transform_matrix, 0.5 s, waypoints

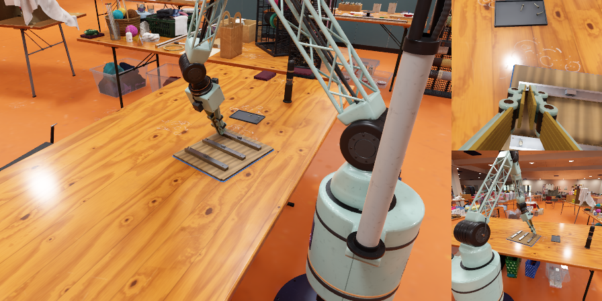R 630 -258 50, -8 -46 -88, -97 24 -4, 6. Base. Camera -7 943 728, 39 -77 -50, -89 -46 1
matrix: -0.233 -0.969 -0.082 0.630 -0.851 0.244 -0.464 -0.258 0.470 -0.039 -0.882 0.050; gripper: 0.006
base: 0.000 0.000 0.000

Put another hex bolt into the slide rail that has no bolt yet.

matrix: -0.234 -0.969 -0.081 0.630 -0.851 0.244 -0.464 -0.258 0.470 -0.040 -0.882 0.047; gripper: 0.000
